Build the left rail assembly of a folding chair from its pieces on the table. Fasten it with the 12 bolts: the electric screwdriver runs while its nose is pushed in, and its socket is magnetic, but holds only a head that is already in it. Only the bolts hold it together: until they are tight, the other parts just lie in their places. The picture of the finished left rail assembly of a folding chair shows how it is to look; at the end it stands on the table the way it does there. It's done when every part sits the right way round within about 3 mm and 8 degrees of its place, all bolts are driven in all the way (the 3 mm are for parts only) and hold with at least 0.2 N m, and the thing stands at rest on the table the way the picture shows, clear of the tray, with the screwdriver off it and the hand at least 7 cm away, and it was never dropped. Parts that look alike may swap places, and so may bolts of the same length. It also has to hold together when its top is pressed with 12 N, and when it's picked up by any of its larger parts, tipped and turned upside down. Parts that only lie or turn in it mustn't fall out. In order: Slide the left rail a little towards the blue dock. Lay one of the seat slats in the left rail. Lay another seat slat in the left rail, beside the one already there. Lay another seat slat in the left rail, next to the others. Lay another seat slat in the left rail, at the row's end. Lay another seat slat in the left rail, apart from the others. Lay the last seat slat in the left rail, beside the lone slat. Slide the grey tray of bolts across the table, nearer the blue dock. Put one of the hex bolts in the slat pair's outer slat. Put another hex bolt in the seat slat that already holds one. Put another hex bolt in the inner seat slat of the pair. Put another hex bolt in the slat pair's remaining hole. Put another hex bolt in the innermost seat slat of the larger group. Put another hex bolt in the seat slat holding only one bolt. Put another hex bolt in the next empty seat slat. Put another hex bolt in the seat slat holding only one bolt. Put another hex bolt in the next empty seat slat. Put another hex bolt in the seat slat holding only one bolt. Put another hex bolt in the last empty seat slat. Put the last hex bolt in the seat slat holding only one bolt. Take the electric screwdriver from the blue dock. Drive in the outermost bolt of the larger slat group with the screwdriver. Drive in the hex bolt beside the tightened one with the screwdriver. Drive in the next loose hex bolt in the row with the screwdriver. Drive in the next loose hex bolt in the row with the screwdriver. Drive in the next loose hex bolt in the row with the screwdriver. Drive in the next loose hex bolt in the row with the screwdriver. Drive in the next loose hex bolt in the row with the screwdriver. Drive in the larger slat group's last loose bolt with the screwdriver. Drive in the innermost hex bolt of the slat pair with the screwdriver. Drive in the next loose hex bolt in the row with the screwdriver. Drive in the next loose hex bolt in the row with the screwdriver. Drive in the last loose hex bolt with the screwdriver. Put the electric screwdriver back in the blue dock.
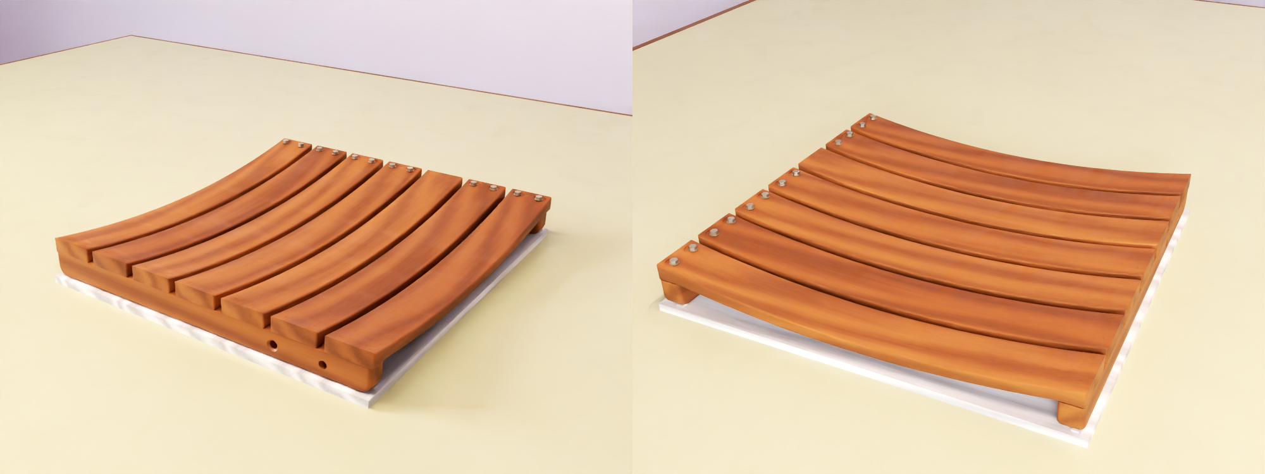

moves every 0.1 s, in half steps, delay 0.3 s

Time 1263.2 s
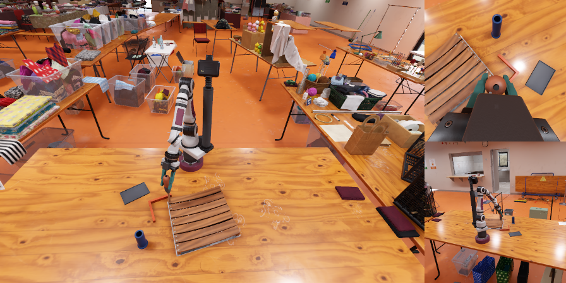C538 R451697409481591462410500545034

hold
hold
R500506500
hold
R499506502
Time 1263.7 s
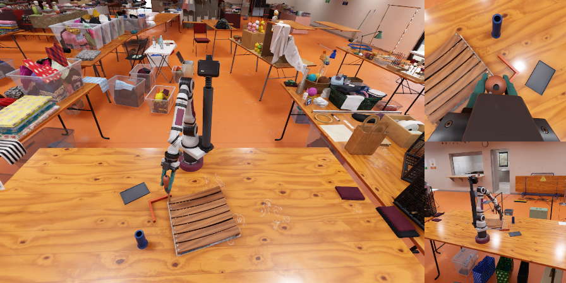C538 R451698409481591462410500545034

hold
R499506502
hold
hold
hold
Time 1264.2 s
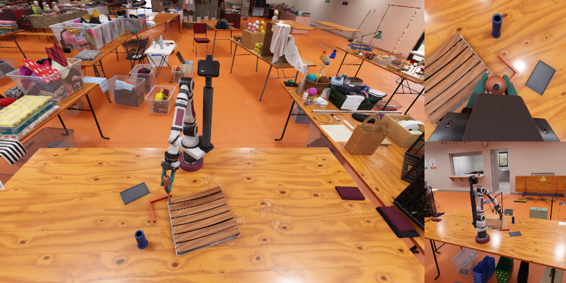C538 R451698409481591462410500545034

R498506499
hold
hold
R499506502
hold
